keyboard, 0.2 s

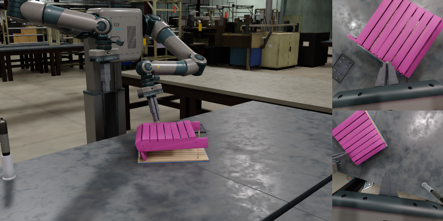R -256 270 1463, 0 100 0, -61 0 -79, 0. L -52 464 1676, 22 96 -17, -71 4 -71, 6. Base. Camera 582, 0 24 97, 100 1 0

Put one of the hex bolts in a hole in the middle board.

L> f2 x6
